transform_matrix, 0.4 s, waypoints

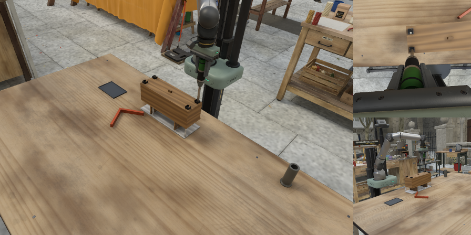R 484 328 1079, 0 1 -100, 5 -100 -1, 33. Base. Camera 1249 896 1620, -57 -51 -65, -70 71 6
matrix: 0.999 0.052 0.000 0.484 0.052 -0.999 0.008 0.328 0.001 -0.008 -1.000 1.079; gripper: 0.033
base: 0.000 0.000 0.000

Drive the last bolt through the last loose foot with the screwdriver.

matrix: 0.993 0.122 0.001 0.483 0.122 -0.993 0.001 0.331 0.001 -0.001 -1.000 1.084; gripper: 0.023
